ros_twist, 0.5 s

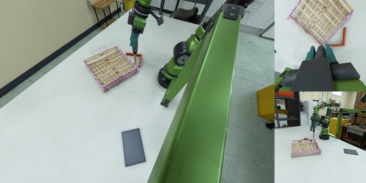R 257 53 229, 26 16 -95, 50 -87 -1, 34. Camera 12 444 528, 23 -41 -88, -87 -49 0

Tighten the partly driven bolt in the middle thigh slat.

twist: {linear: {x: 0.039, y: -0.017, z: -0.006}, angular: {x: 0.00, y: 0.00, z: 0.00}}
gripper: {position: 0.000}
